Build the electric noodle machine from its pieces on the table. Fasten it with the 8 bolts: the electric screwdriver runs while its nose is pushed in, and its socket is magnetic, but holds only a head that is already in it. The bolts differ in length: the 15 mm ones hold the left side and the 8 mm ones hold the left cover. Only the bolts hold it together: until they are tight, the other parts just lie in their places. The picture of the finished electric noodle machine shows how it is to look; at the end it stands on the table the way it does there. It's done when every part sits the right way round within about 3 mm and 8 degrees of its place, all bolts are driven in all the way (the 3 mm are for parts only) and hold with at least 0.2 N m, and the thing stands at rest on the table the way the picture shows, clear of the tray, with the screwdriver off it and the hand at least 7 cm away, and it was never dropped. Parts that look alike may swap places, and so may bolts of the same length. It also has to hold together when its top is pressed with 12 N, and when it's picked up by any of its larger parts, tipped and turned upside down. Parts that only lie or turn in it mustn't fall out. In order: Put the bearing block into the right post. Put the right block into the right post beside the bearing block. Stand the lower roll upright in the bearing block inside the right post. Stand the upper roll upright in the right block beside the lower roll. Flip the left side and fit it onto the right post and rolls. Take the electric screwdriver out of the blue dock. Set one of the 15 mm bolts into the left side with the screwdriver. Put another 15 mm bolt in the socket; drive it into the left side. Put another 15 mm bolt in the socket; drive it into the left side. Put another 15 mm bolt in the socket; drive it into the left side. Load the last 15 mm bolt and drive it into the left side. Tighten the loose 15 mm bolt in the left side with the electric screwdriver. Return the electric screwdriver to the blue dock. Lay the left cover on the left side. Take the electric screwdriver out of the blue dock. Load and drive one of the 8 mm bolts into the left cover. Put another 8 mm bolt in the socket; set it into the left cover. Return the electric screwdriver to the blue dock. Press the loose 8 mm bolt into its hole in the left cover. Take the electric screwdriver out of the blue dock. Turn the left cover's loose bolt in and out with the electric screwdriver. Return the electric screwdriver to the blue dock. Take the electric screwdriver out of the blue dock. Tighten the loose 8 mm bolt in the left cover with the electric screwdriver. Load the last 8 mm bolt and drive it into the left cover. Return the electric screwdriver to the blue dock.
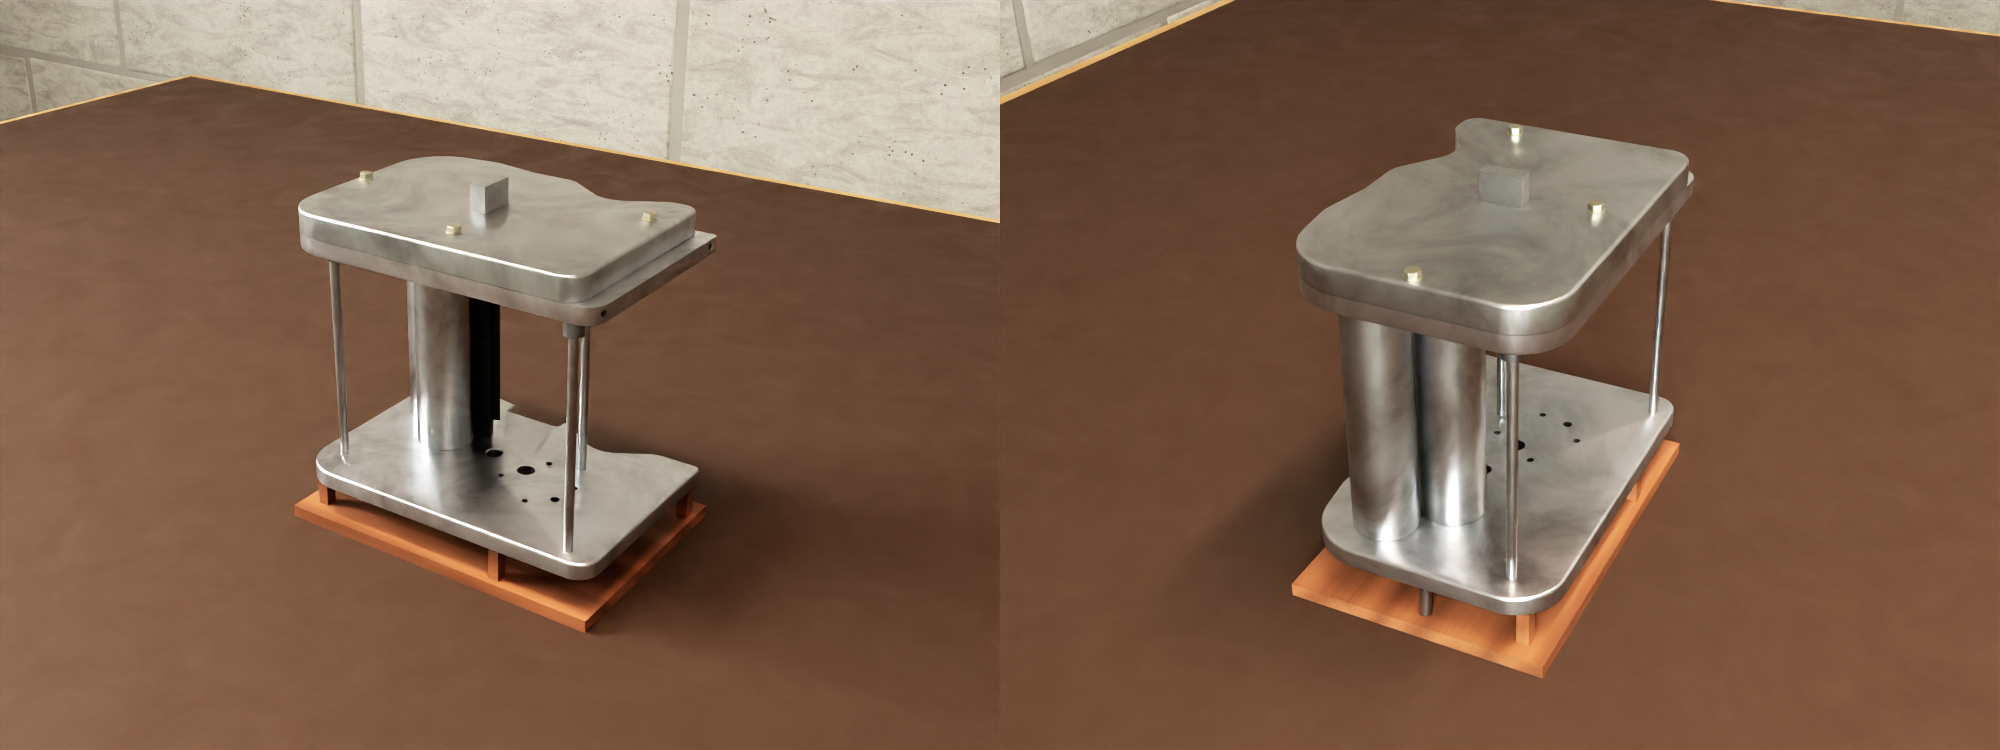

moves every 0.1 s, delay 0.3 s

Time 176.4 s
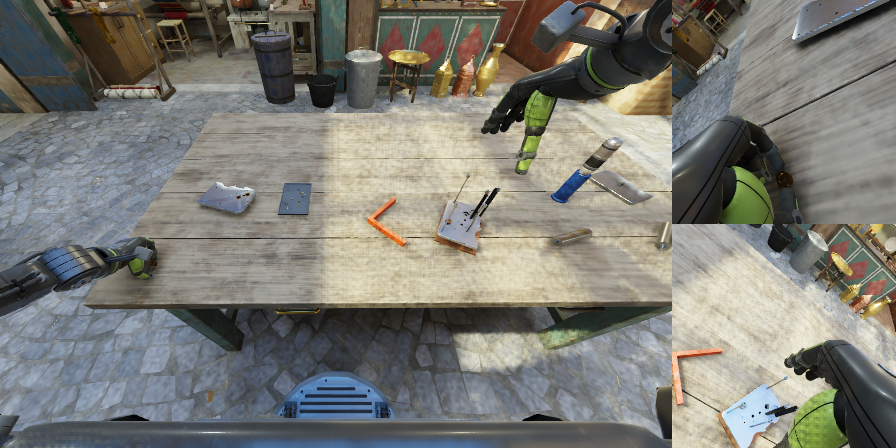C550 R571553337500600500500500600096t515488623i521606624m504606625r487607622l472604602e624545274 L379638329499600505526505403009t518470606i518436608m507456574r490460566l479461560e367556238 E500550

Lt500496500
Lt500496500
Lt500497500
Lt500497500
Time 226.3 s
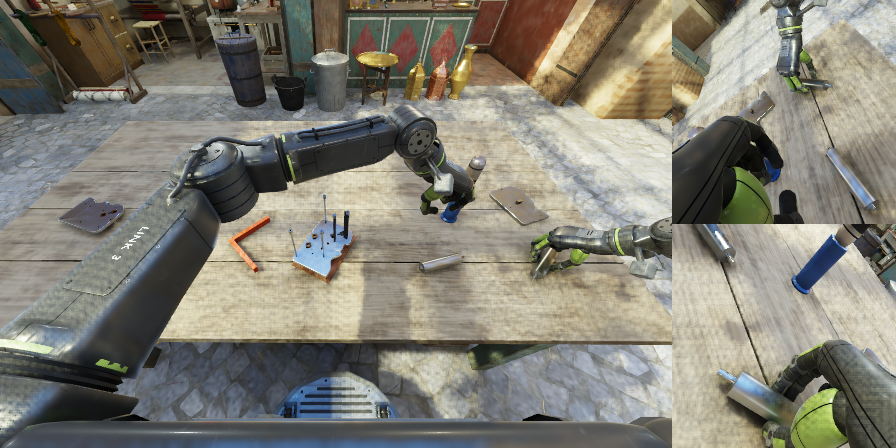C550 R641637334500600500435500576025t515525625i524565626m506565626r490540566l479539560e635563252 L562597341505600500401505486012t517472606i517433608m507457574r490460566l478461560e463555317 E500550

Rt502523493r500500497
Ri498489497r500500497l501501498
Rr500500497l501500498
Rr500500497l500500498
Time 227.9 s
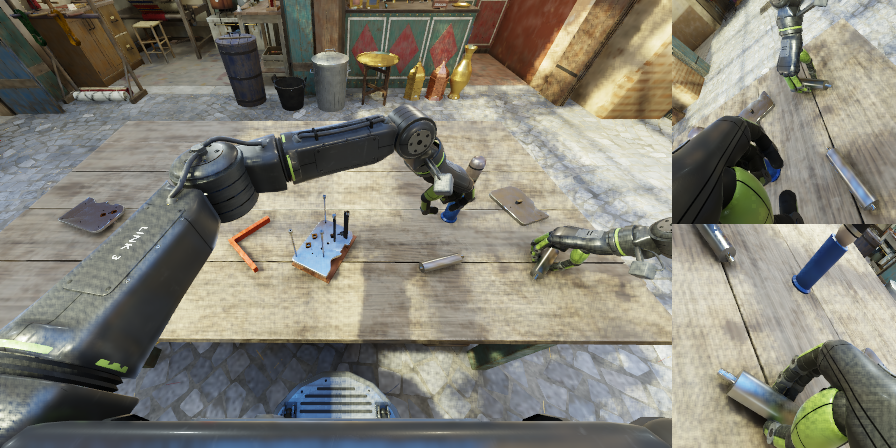C550 R641637334500600500435500576022t515527624i523564625m507564625r490541557l478542551e635563252 L562597341505600500401505486013t517472606i517433608m507457574r490460566l478461560e462555317 E500550

Lt498524501i506483499m501454521
Lt498512498i505494498m501473502
Lt498505498m501489499
hold
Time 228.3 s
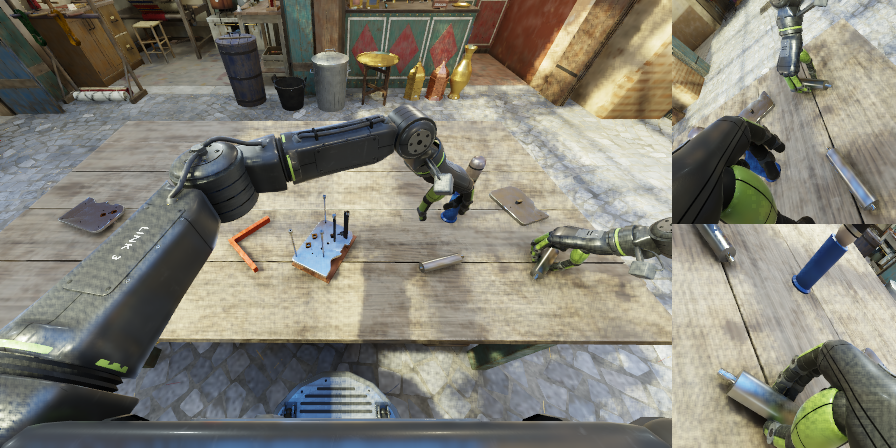C550 R641637334500600500435500576022t515527624i523564625m507564625r490543556l478542551e635563252 L562597341505600500401505486072t518499625i519400626m505424622r490460566l478461560e462555317 E500550

hold
hold
hold
hold
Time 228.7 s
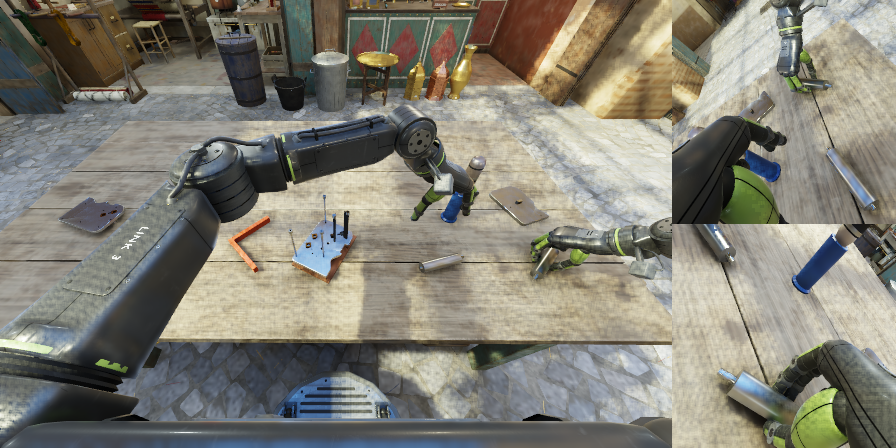C550 R641637334500600500435500576022t515527624i523564625m507564625r490543556l478542551e635563252 L562597341505600500401505486096t515512623i524398626m506395625r490460566l478461560e462555317 E500550

hold
R499497499
R499495499
R498490499
R498484499
R499476499
R499471500
R496468501501499499500
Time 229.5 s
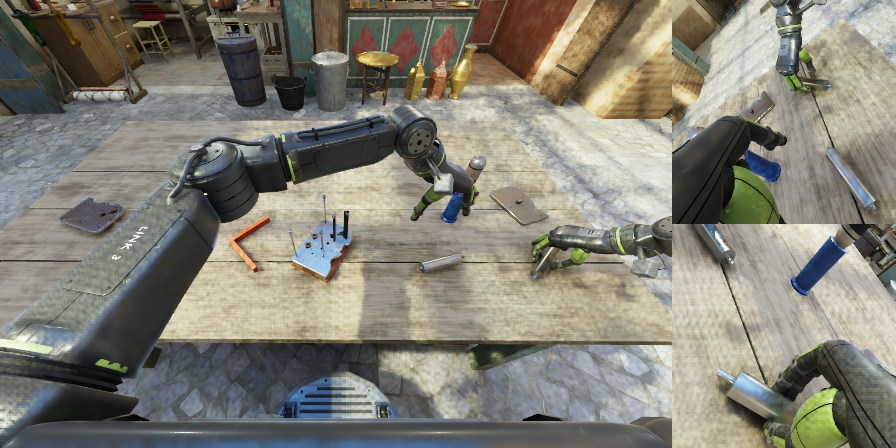C550 R640636334500600500435500576022t515527624i523564625m507564625r490543556l478542551e635563251 L561597341505600500401505486096t515512623i524398626m506394625r490460566l478461560e462555317 E500550

R491468501t503522493
R483469500503497498500
R475470500505496497500
R466473501506494497500t502522493m499490496
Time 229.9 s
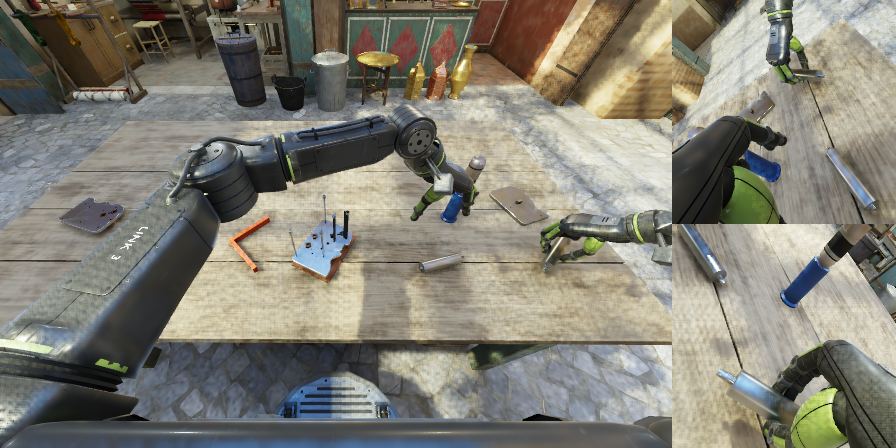C550 R640625334501600501435500576022t515527624i523564625m507564625r490543556l478542551e636559249 L561597341505600500401505486096t515512623i524398626m506394625r490460566l478461560e462555317 E500550

R459476503507493496500i499489496
R455478503508492495500
R454478501508492495500
R453477501508492496500
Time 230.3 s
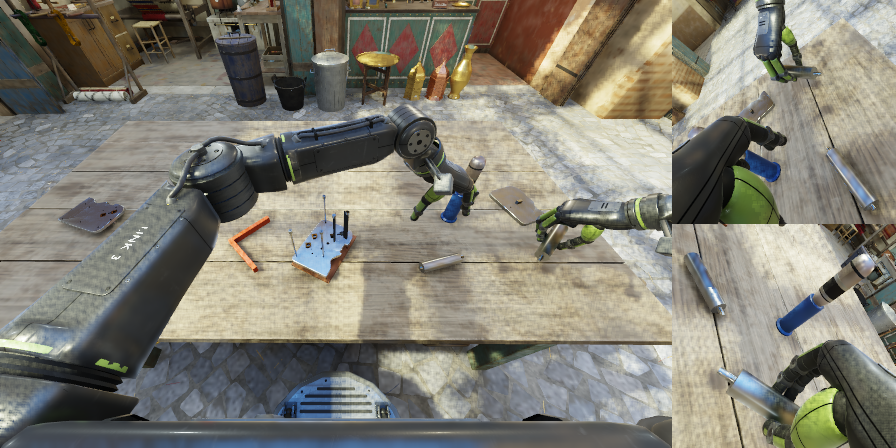C550 R628614335505600508430498571022t516527624i523564625m506564625r490543556l478542551e636555244 L561597341505600500401505486096t515512623i524398626m506394625r490460566l478461560e462555317 E500550

R453476502508492496500
R452476502508492495500
R452477502508492495500t501522493
R453478502508492496500e499502511
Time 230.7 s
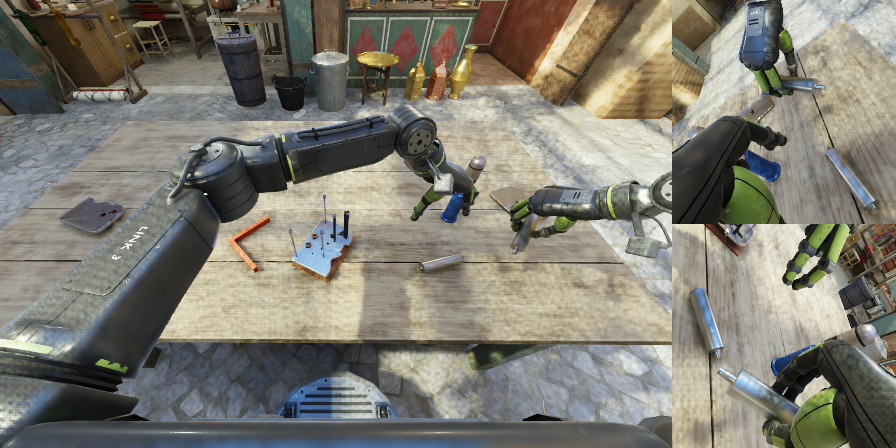C550 R609606337511597520422496562022t516527624i524564625m506564625r490543556l478542551e637552241 L562597341505600500401505486096t515512623i524398626m506394625r490460566l478461560e462555317 E500550

R455479502508492496500
R457481503510492495500
R457484503511492495500i499490497m500492497 Lm501497499
R462487503512494494500 Lm503496499
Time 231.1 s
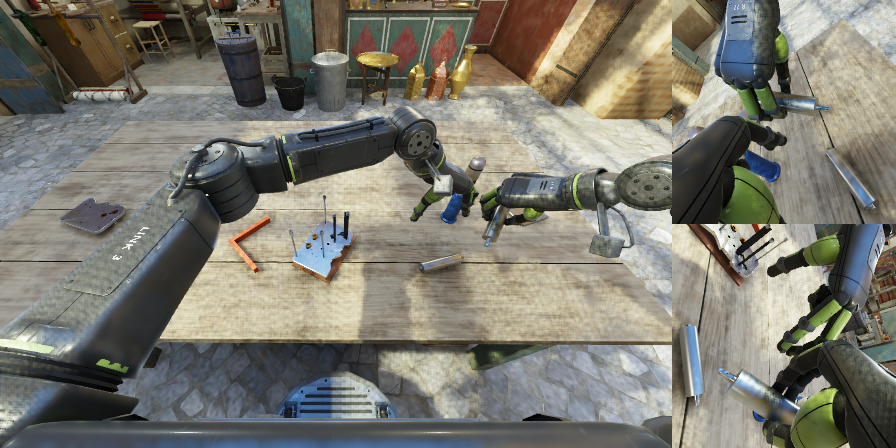C550 R590597339515593533415495552022t516527624i524564625m506564625r490543556l478542551e637554245 L562597341505600500401505486096t515512623i524398626m506394625r490460566l478461560e463555317 E500550

R460491501514495495500m500494496 Li501488496
R456494499516494494500t499528492 Li501482495m504497500
R499497498500500500500i499496498 L499498498500500500500i502477493
R503497497496500502500 L502497497500500501500i503474492m505501500
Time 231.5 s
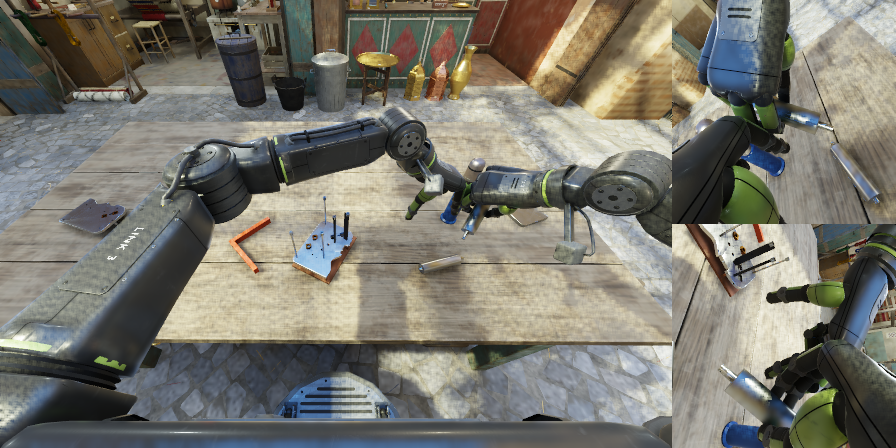C550 R574597338520585548411496545021t519520625i524558624m505554624r490543556l478542551e632560246 L554601340507600501402508483095t515512623i522410628m503394625r490460566l478461560e455558312 E500550

Rt497529492i499495498 L504498498i503477491m505501500
Rt499523493i498490496 Li501486494m505502500
hold
Lm504504501
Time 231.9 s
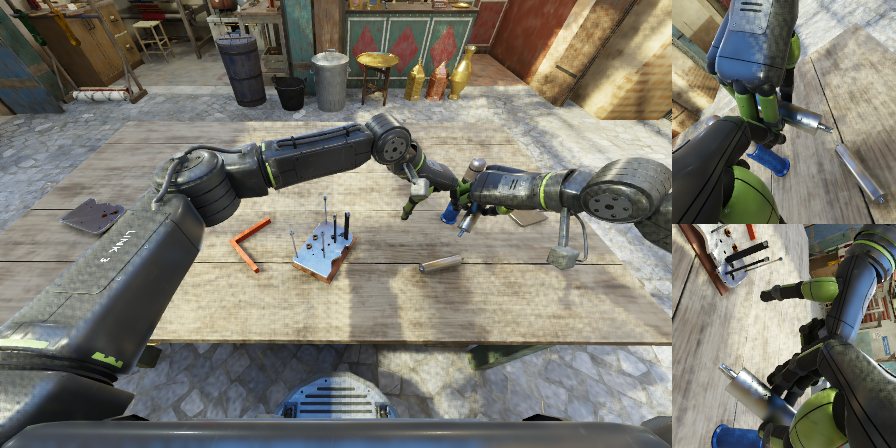C550 R574596339519584551411493545022t519523625i524561625m506558624r490543556l478542551e632560245 L552601341513599502402513482096t515512623i524396625m505391625r490460566l478461560e450561313 E500550

Rt499525493i499491497 Lm504505502
Lm504506502
Rt500525493
Li500490495m503506501
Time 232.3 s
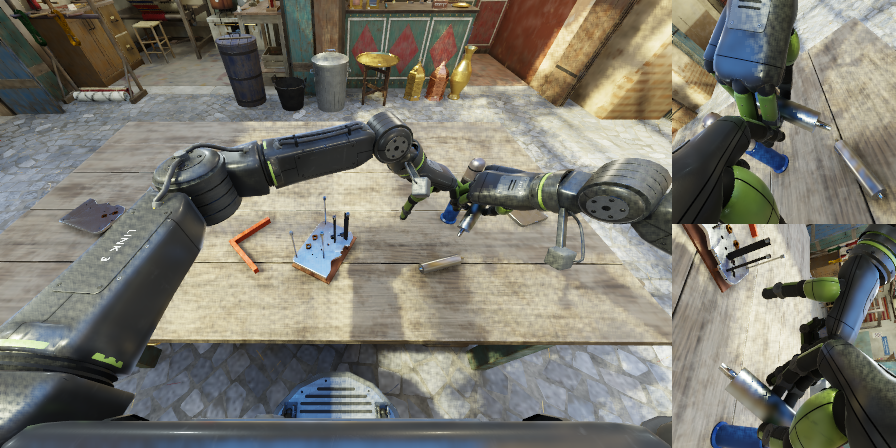C550 R574597339521583552411494546021t520522625i523560624m505557624r490543556l478542551e632560245 L551601341511599502402511482096t515512623i524393624m506391624r490460566l478461560e451560313 E500550

hold
Lm503505501
hold
R493499497t496527492i499493498
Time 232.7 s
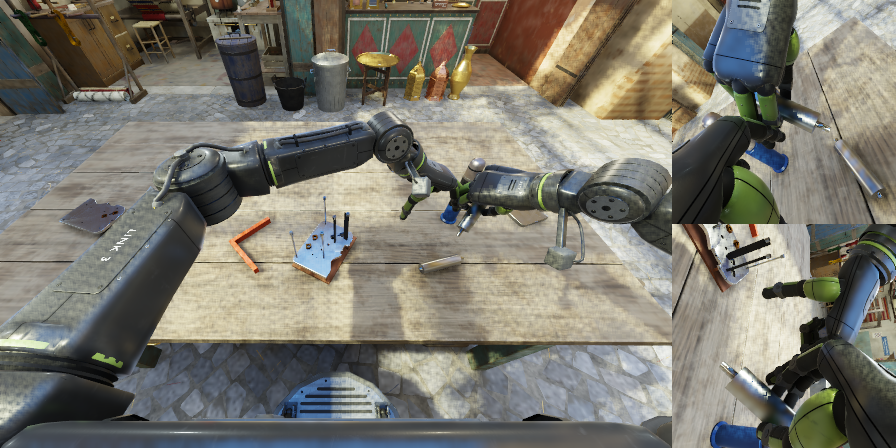C550 R574596339521583552411494546021t521522625i523560624m505556623r490543556l478542551e632560245 L551602341510599502402510482096t515512623i524394624m507393625r490460566l478461560e451560313 E500550

Li499490496m502502501
Lm502501501
Rt497527492
Rt498527492 Li499493497m502499500
Li499494497
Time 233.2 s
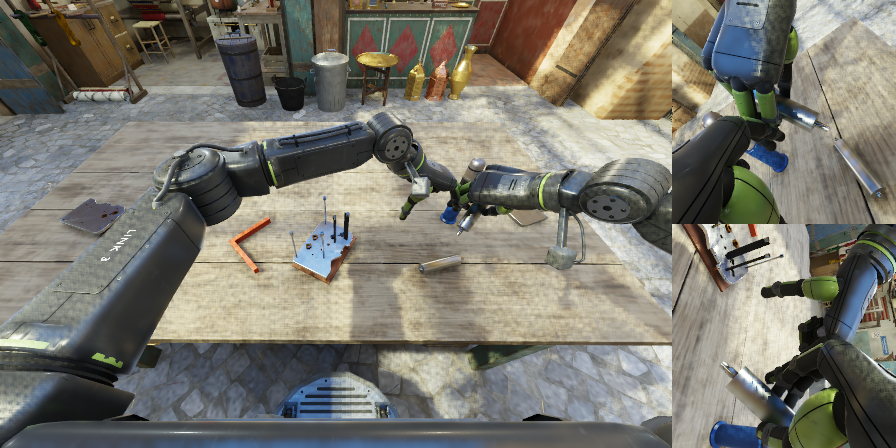C550 R574596339521583552411493546021t520522625i523560625m505556623r490543556l478542551e632560245 L551602341510599502402510482096t515512623i524392623m507396626r490460566l478461560e451560313 E500550

Li500495497m502498499
Li500495497m502498499
Li500493497m502498499
Li500493498
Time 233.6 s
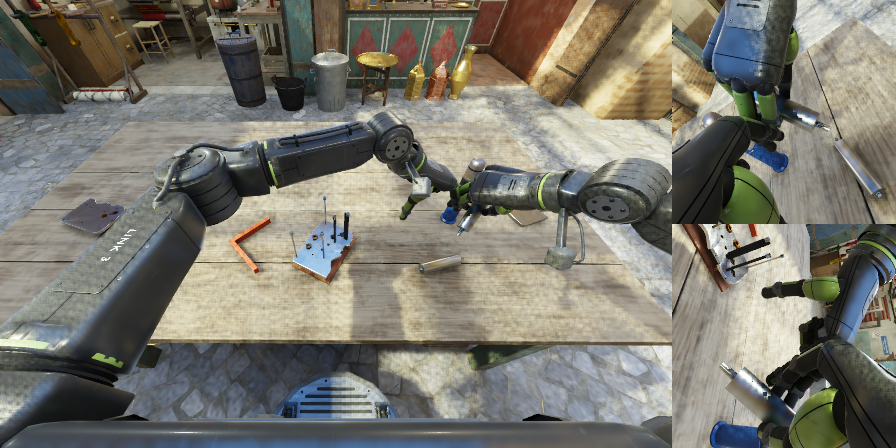C550 R574596339521583552411494546021t520522625i523560625m505557624r490543556l478542551e632560245 L551602341510599502402510482096t515512623i523393624m506396626r490460566l478461560e451560313 E500550

Li500494498
Li500494497
Li500496497m502498499
Li500495497
Li500495498
Li500495499m502499500
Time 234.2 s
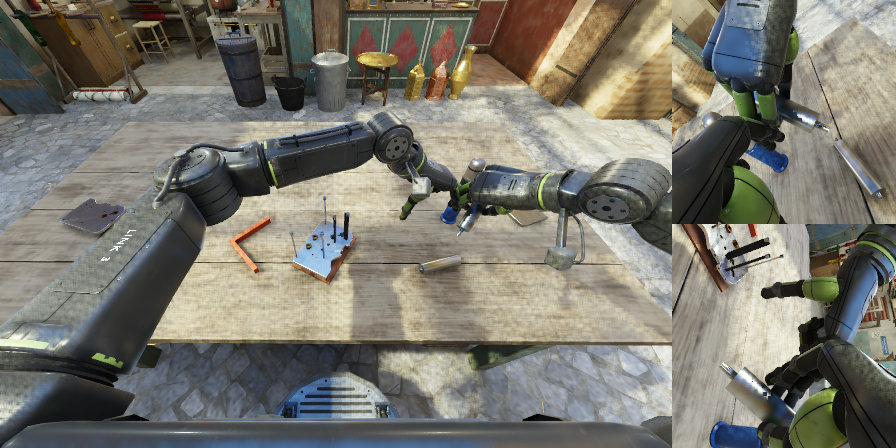C550 R574596339521583552411493546021t520522625i523560625m505557624r490543556l478542551e632560245 L551602341510599502402510482096t515512623i523395624m506395626r490460566l478461560e451560313 E500550

Li500497499
Li500499500
Li500501500
Li500501501
hold
Li500499499
Li499498499
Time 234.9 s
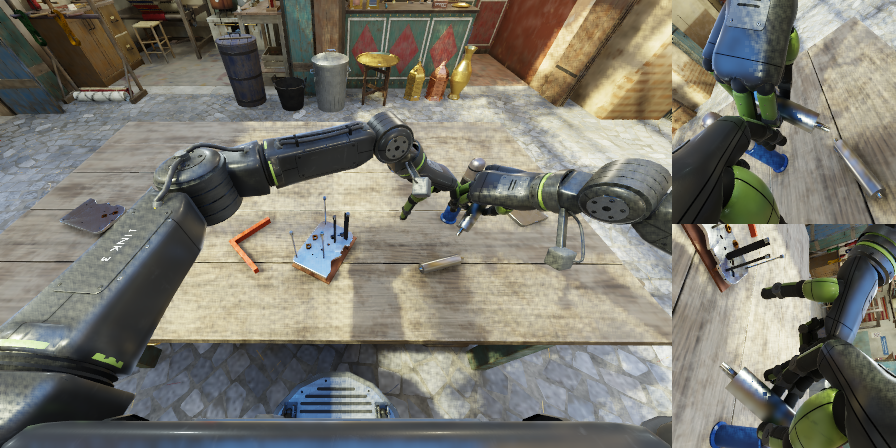C550 R574596339521583552411493546021t520522625i523560625m505557624r490543556l478542551e632560245 L552602341510599501402510482096t515512623i523400626m506395626r490460566l478461560e451560313 E500550

Li499495498m502497499
hold
Li500493498
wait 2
Lm503500499
Li500493498m503500500
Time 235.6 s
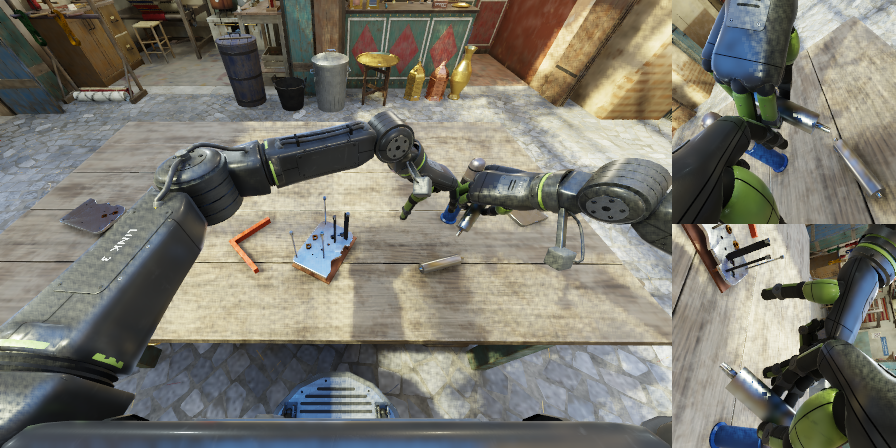C550 R574596339520583552411493545021t520523625i523561625m505557624r490543556l478542551e632560245 L552602341510600501402510482096t515512623i523402626m506393625r490460566l478461560e451560313 E500550

Lm503500500
Lm503500500
Li500493498
hold
hold
Li500493497
Lm503501500
Li500493498
Li500491498
Li500492498m503502501
Li500495498
hold
hold
Li500495499
hold
hold
Li500493497
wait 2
Li500492498
Li500493499
hold
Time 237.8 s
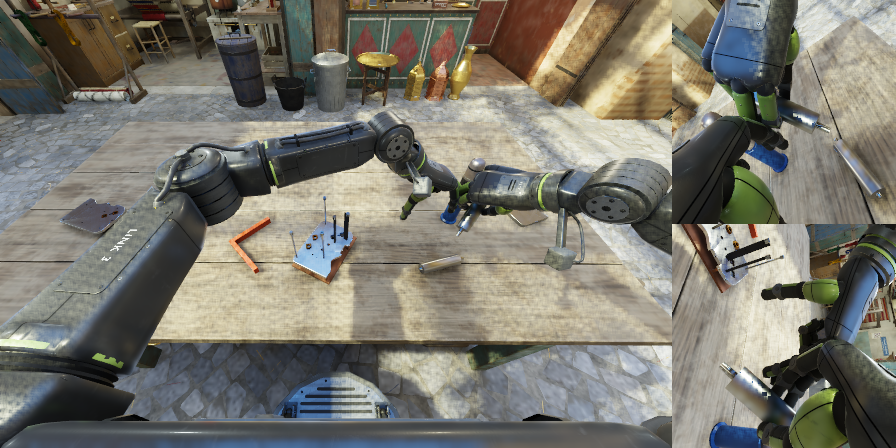C550 R574596339520583552411493545021t520523625i523561625m505557624r490543556l478542551e632560245 L552602341510600502402510482096t515512623i523404626m506393625r490460566l478461560e451560313 E500550

hold
Li500493497
hold
Li500492497
Li499493498
Li499493499
hold
Li500494498
Li500495498
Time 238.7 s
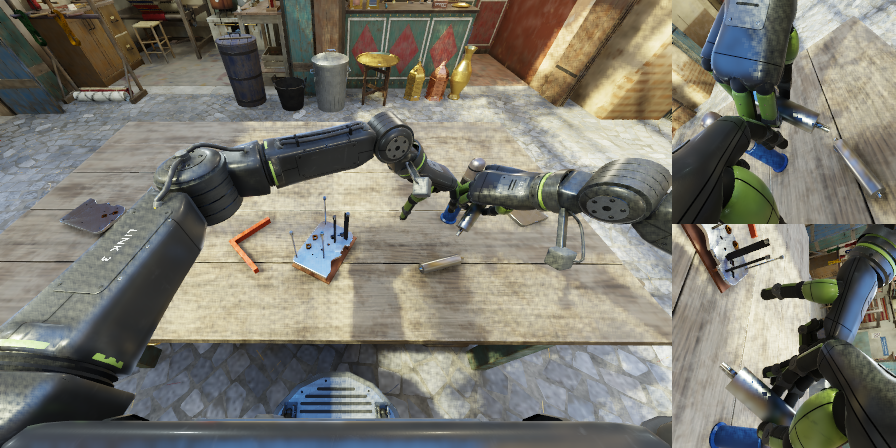C550 R574596339520583552411493545021t520523625i523561625m505557624r490543556l478542551e632560245 L552602341510599502402510482096t515512623i523403626m506393625r490460566l478461560e451560313 E500550

Li500494497m504498499
Li500491497
Li500490496m503496499
Li500490496m503496499
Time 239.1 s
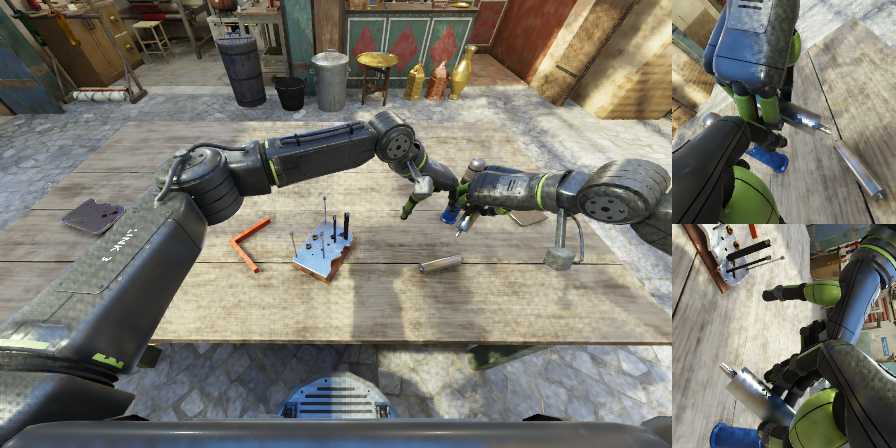C550 R573596339521583552411494545022t520523625i523561625m505557624r490543556l478542551e632560245 L552601341510600501402510482096t515512623i523401626m506397626r490460566l478461560e451560313 E500550

Li500490496
Li500490496m503497499
Li500489496
hold
Li500490496
Lm502499499
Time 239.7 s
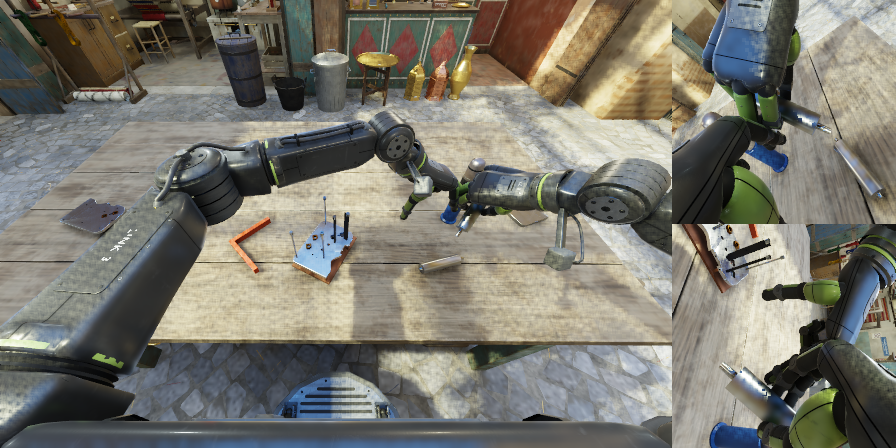C550 R574596339521583552411494545021t520523625i523561625m505557624r490543556l478542551e632560245 L552601341510600501402510482096t515512623i524397625m507394626r490460566l478461560e451560313 E500550

hold
Lm502501500
hold
Lm502501501
Lm502502501
Li500494497
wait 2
Lm502503500
R494500497499499498500
Li501490496m502503501
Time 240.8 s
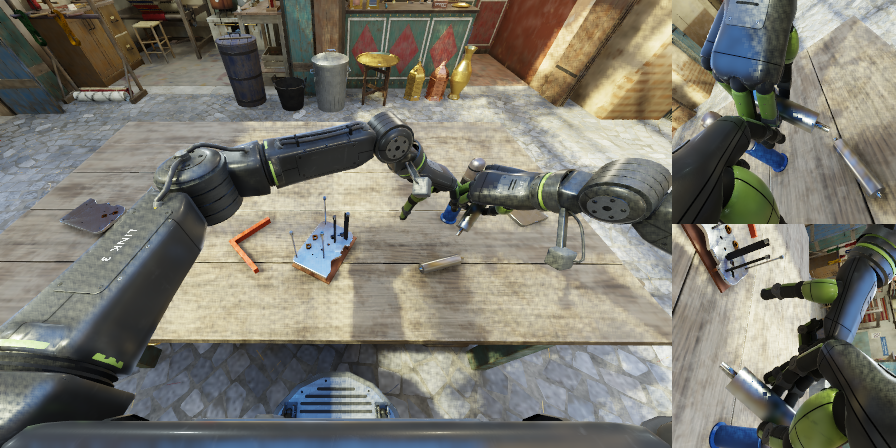C550 R574596339520583552411493545021t520523625i523561625m505557624r490543556l478542551e632560245 L551602341510600501402510482096t515512623i523396625m506392625r490460566l478461560e451560313 E500550

Li501491496
Li501492497
Li501494497
Li500495498
Li500496498
Li501495498
Li501496499
Ri499492497 Li501496499
R494500498 Li500497499m502500500
Li500498499
Li500498499
Li500499500m502498499
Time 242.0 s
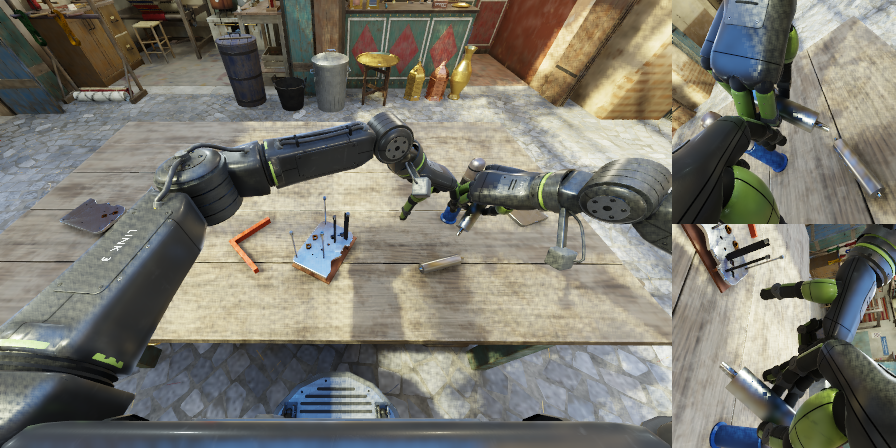C550 R574596339521583552411493546021t520523625i523561625m505557624r490543556l478542551e632560245 L552602341510600501402510482096t515512623i523399625m506396626r490460566l478461560e451560313 E500550

hold
Li500498500m502497499
Rt498526493 Li500497499
Li500496499m502496499
Li500495498
Lm502496498
Lm502496498
Li500493498
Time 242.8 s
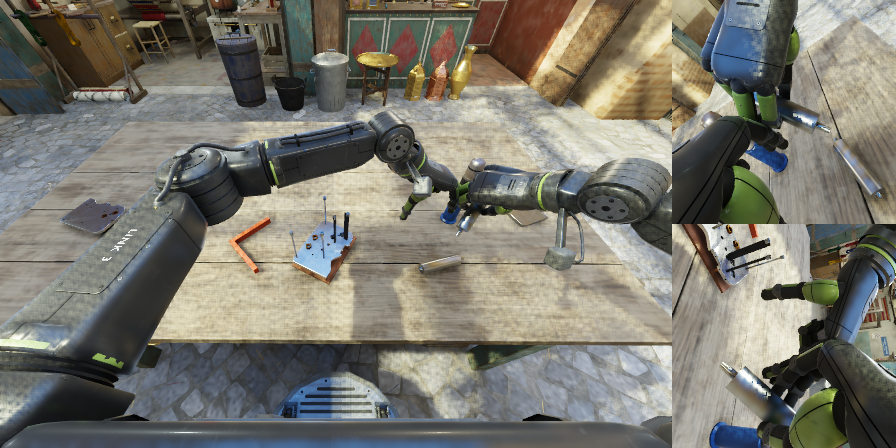C550 R574596339521583552411494545021t520523625i524561625m505557624r490543556l478542551e632560245 L552602341510600501402510482096t515512623i523403627m506395626r490460566l478461560e451560313 E500550

Li500494499
Lm502497499
Li500497499
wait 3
Lm503497500
hold
hold
Lt500494502i500500501m502504500
L503495495t500481502i501509500m500514500
L502495495i501508499
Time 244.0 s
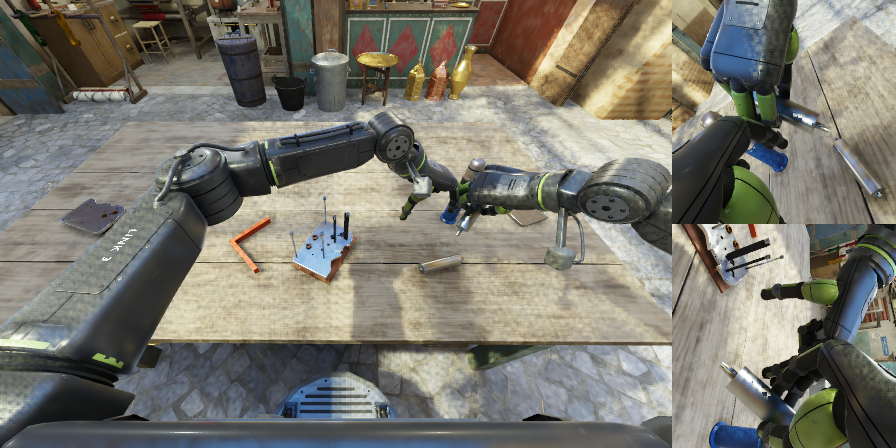C550 R574596339521583552411494546021t520523625i524561625m505557624r490543556l478542551e632560245 L552602341510600501402510482096t515512623i523403626m506392625r490460566l478461560e451560313 E500550

L499496496m501511499
Ri498491497 L497496497t500490499i500502498m501512500
Rt498524493 L493495497t500495500i500506499m501512500
L488494497t500495500i500503499m501512500
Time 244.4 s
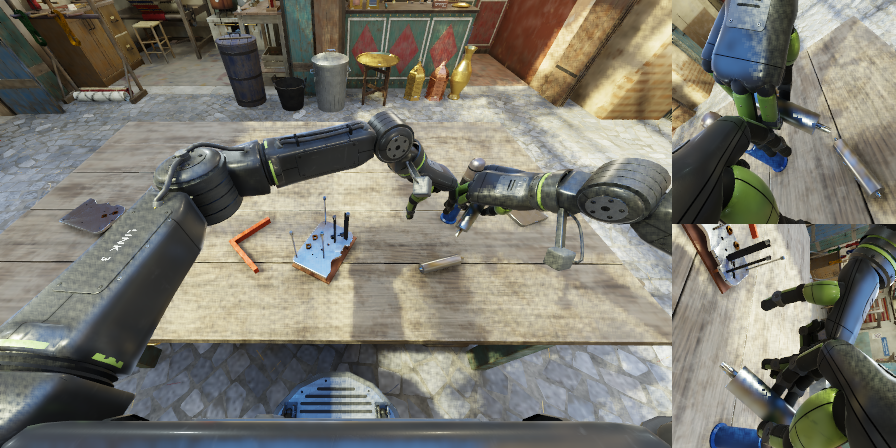C550 R573596339521583552411494545022t520523625i524562625m505558624r490543556l478542551e632560245 L551602341510600501402510482070t515495625i523416627m505404625r490460566l478461560e451560313 E500550

Ri499489496m500491496 L482492497t500496500i500504500m501505500
L478491499m501505500
L478486500t500496500
L479481499t500496500i500503500m500503500r500500499
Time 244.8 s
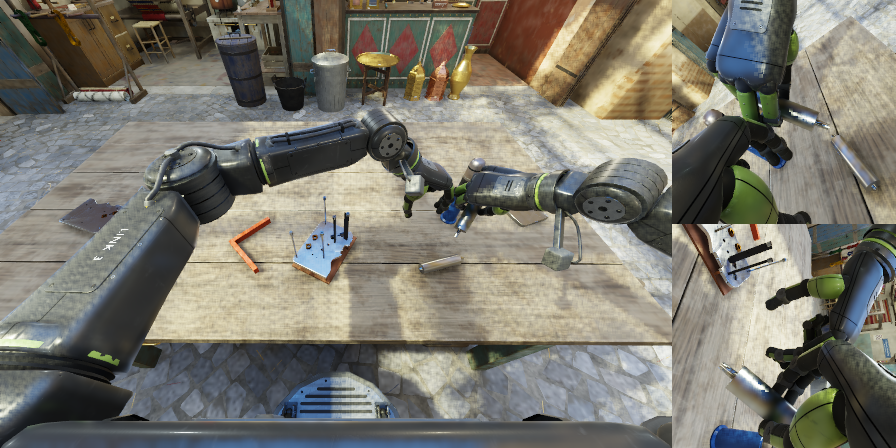C550 R572597339521583552411494545022t519525625i523563625m506561624r490543556l478542551e632560246 L548600340509600501402509483054t515488624i524421625m506418625r490460566l478461560e448560313 E500550

Rt500523493m499490495 L481474499t501488499i500507499m499506499r500500497l501499498
L483468499t500499500i500499500m500501500r500501500l501500500e489482499
Re500500500 L485465498t500502500i500497500r500500501
L484464498l500500501
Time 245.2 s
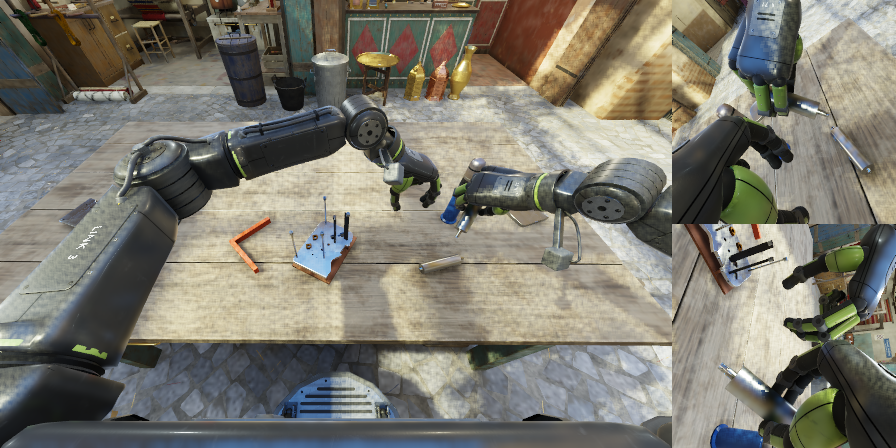C550 R573597339521583552411495545022t519525625i524563625m506560624r490543556l478542551e632561246 L538592340509600502402509483042t515481624i523425625m506423625r490460565l479461559e438556313 E500550

L486465498i500499500
L487472499
L490478498t500501500
L493484498
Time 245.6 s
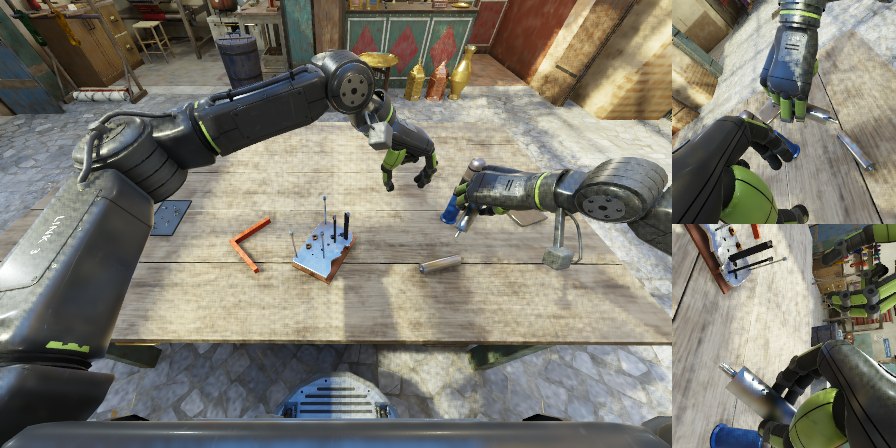C550 R573597339521583551411495545022t520525625i524563625m506560624r490543556l478542551e632560246 L532578340509600502402509483045t515483624i524423625m507423625r490460566l479461559e434548312 E500550

L496491498
hold
L498498499
hold
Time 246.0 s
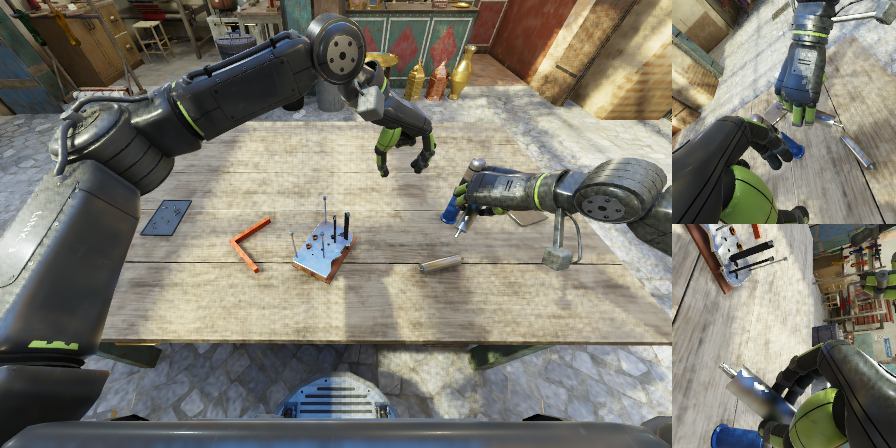C550 R573597339521583551411495545022t520525625i524563625m506560624r490543556l478542551e632560246 L529571340509600502402509483046t515484624i524423625m507423625r490460566l479461559e432545312 E500550

hold
hold
hold
Rt500523493
hold
L499499498
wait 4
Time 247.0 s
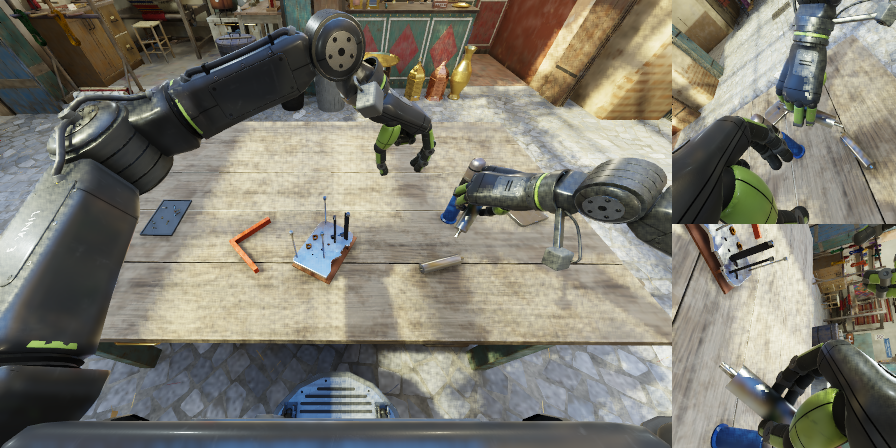C550 R573597339521583551411495545022t520525625i524563625m506560624r490543556l478542551e632560246 L529571340509600501402509483046t515484624i524423625m507423625r490460566l479461559e432545312 E500550

hold
hold
hold
Rt500523493
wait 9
Rt501523493
hold
hold
Rt499523493m500491496
hold
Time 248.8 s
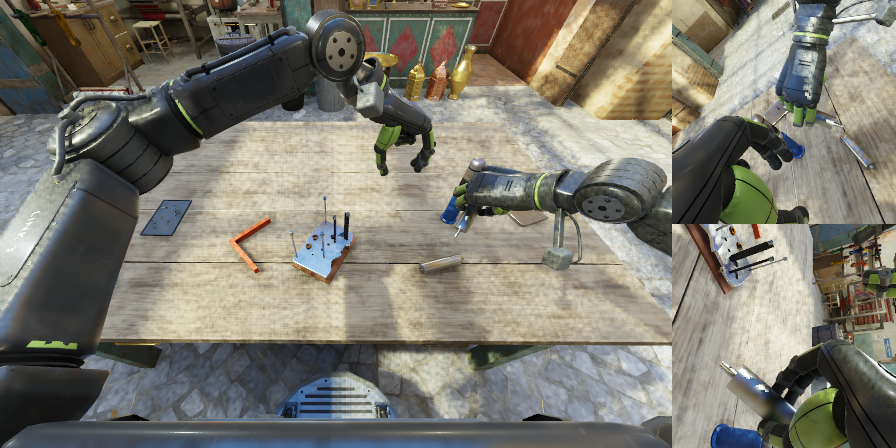C550 R573597339521583551411495545022t521525625i524563625m506560624r490543556l478542551e632560246 L529571340509600501402509483046t515484624i524423625m507423625r490460566l479461559e432545312 E500550

hold
hold
hold
hold
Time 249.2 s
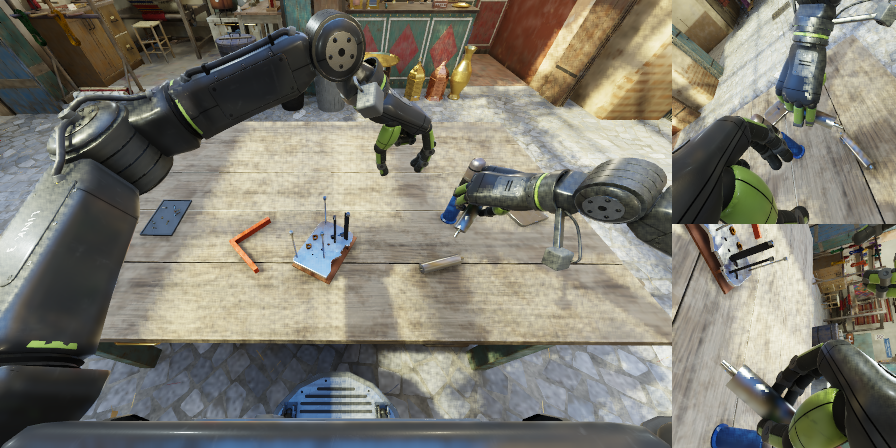C550 R573597339521583551411495545022t521525625i524563625m506560624r490543556l478542551e632560246 L529571340509600501402509483046t515484624i524423625m507423625r490460566l479461559e432545312 E500550

hold
hold
hold
hold
hold
hold
hold
hold
hold
Rt498522493
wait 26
Rm499491495
hold
hold
hold
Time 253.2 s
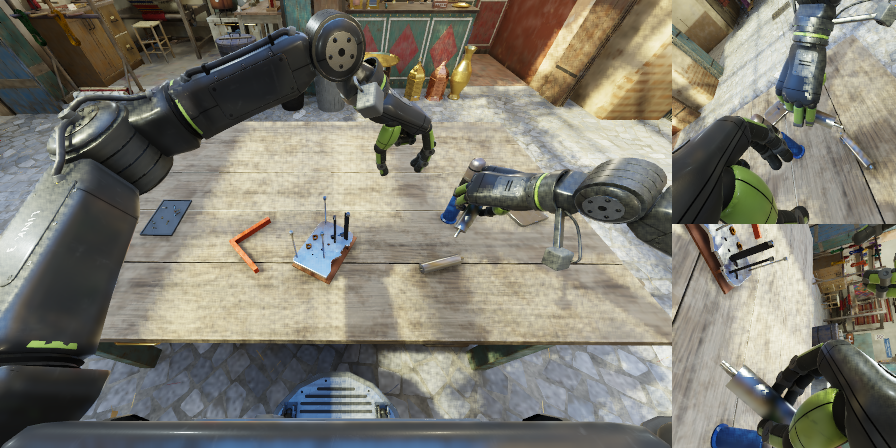C550 R573597339521583551411495545022t521525625i524563625m506560624r490543556l478542551e632560246 L529571340509600501402509483046t515484624i524423625m507423625r490460566l479461559e432545312 E500550

hold
Rm500492496
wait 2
Rt498522494m500491496
hold
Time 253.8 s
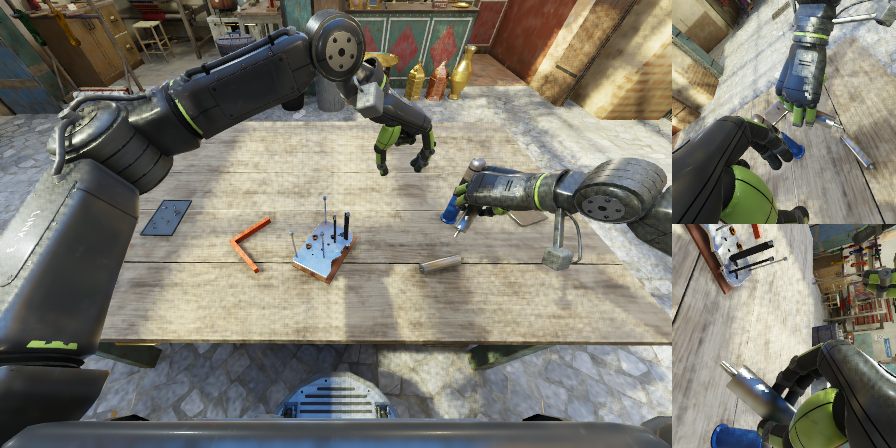C550 R573597339521583551411495545022t521525625i524563625m505560623r490543556l478542551e632560246 L529571340509600501402509483046t515484624i524423625m507423625r490460566l479461559e432545312 E500550

hold
hold
hold
hold
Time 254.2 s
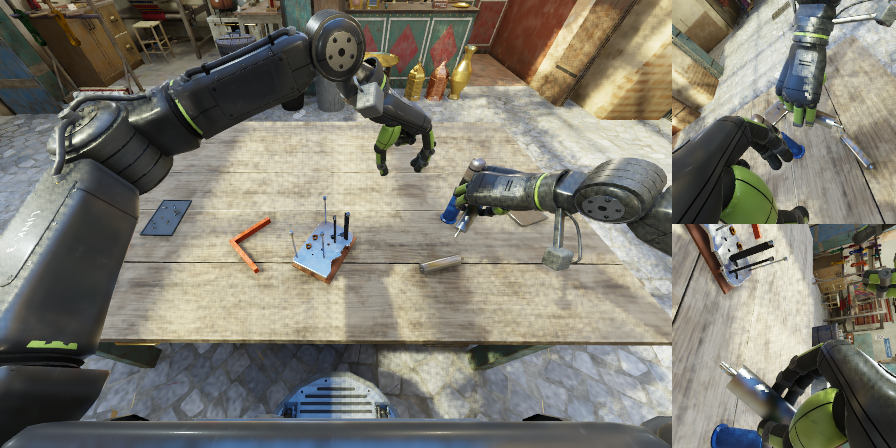C550 R573597339521583551411495545022t520524625i524562625m506560624r490543556l478542551e632560246 L529571340509600501402509483046t515484624i524423625m507423625r490460566l479461559e432545312 E500550

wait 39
R498497498501500499500 L499499499
R494498498502499498500 L499499500500498501500
R489499498504499497500t499522493 L500499501499495501500
R483500499508498495500 L501499503499492502500
R477500499511497492500 L501499505499489503500
R472500499513496490500 L502500506499487503500
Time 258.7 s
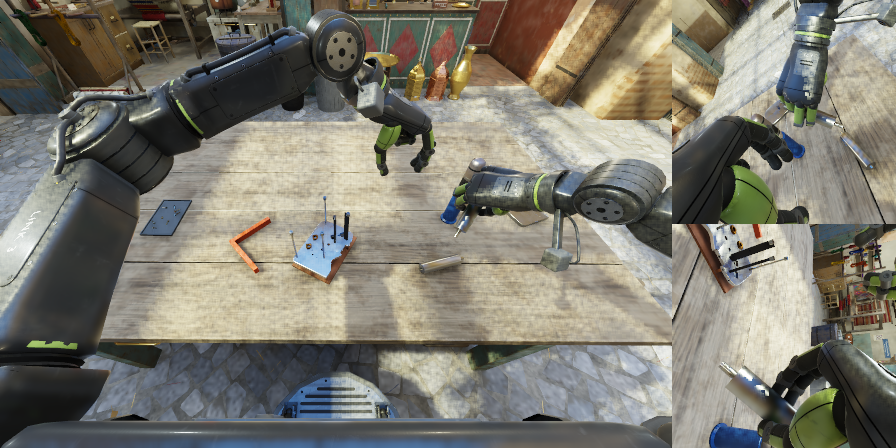C550 R572597339522582553410496544022t520524625i524562625m506560624r490543556l478542551e632561246 L529571340508600501402508482046t515484624i524423625m507423625r490460566l479461559e432545312 E500550

R469500500515495490500 L502500506499486503500
R468501500516495490500t499522494 L502500506499487503500
R468500500516495490500 L502500505499490503500
R468499500516495490500 L502499502500493502500
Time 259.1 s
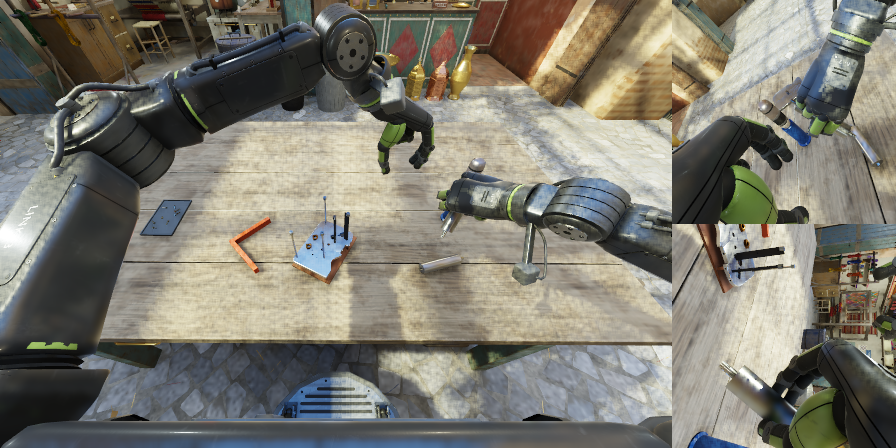C550 R564598339528571565408499540022t520525625i524562625m506560624r490543556l478542551e630565251 L530571342504600500406504467046t515484624i524423625m507423625r490460566l479461559e435542312 E500550

R469498500516495489500 L500499501500495501500
R468499500516495489500
R468500500516495490500
R469501499516496490500
